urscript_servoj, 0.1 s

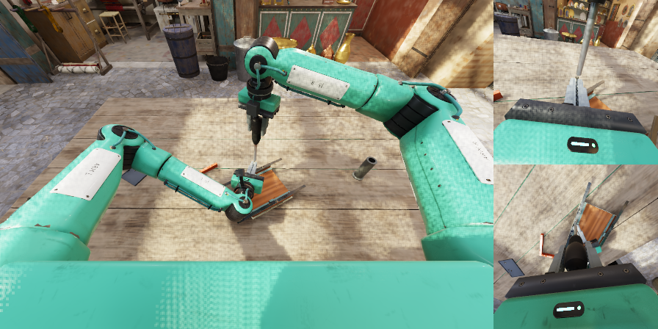R joints 88 22 -78 97 -90 101 105, 563 -33 269, -2 1 -100, -50 -87 0, 37. L joints 75 15 -124 113 -20 -90 -63, 551 -28 93, 95 -26 -18, -26 -96 0, 2. Torso joints 616. Base. Head 0 52. Camera 131 0 640, 61 0 -79, 0 -100 0
servoj([1.5368, 0.3810, -1.3646, 1.6941, -1.5637, 1.7615, 1.8375]) # right
rq_move(169) # right
servoj([1.3113, 0.2655, -2.1562, 1.9768, -0.3499, -1.5664, -1.1049]) # left
rq_move(251) # left
set_torso([0.616])
set_base([0.000, 0.000, 0.0000])
set_head([0.0000, 0.9083])

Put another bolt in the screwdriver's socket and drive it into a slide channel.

servoj([1.5397, 0.3803, -1.3626, 1.6933, -1.5610, 1.7641, 1.8381]) # right
rq_move(190) # right
servoj([1.3295, 0.2690, -2.1538, 1.9914, -0.3342, -1.5622, -1.1070]) # left
rq_move(255) # left
set_torso([0.615])
set_base([0.000, 0.000, 0.0001])
set_head([0.0016, 0.9084])
